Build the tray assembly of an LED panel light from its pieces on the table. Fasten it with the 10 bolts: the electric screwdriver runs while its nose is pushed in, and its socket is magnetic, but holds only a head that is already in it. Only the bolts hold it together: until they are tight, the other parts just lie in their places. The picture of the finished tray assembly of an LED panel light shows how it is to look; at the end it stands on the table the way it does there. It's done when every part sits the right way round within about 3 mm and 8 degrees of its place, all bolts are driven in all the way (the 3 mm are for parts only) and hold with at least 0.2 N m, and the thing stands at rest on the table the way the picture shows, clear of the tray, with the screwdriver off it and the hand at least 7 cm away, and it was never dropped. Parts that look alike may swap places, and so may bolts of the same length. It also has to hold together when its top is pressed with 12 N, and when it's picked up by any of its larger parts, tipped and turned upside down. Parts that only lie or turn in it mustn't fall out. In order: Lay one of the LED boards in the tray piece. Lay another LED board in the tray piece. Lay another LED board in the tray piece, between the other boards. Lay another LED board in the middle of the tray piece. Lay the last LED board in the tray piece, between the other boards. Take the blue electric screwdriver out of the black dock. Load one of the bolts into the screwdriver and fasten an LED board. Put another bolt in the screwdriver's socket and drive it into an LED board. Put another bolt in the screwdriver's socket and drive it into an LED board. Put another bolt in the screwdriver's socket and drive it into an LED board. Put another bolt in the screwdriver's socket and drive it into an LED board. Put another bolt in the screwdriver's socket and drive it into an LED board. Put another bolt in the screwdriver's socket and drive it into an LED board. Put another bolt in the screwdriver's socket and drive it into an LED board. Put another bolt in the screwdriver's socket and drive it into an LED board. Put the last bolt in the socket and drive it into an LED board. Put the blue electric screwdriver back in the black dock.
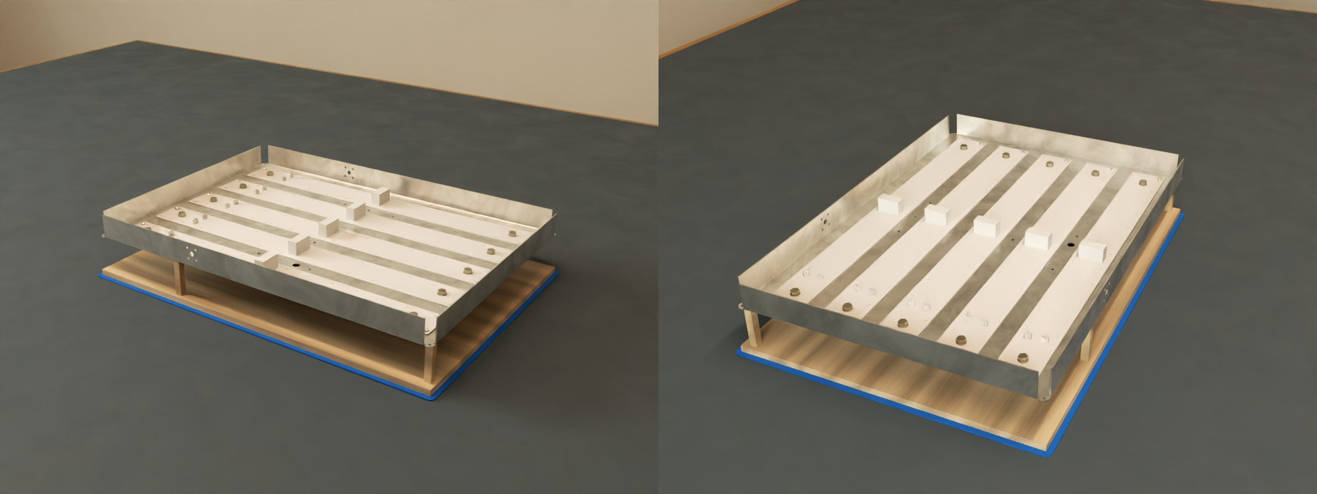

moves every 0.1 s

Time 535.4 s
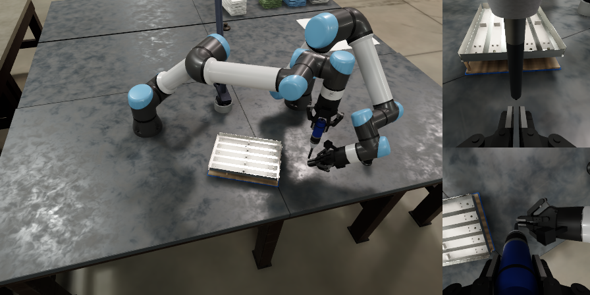C548 R600694456499600499592500460038 L603747454423560521527501596015

R492490501 L517499496500500500485
R483492501 L528499496500500499500
R473496503500499500500 L536499501501500497500
R462498505500498500500 L540499513501499494500
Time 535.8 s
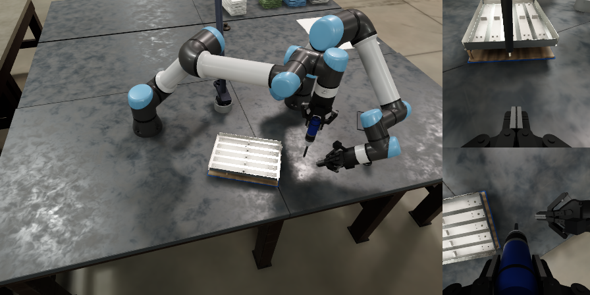C548 R592692456499600499592500461038 L615747453424562521527500596000

R455498506 L539499525501498492500
R450497506500498500500 L538499535500497489500
R449497507 L536501540500497488500
R450496506500498501500 L535501540500497487500
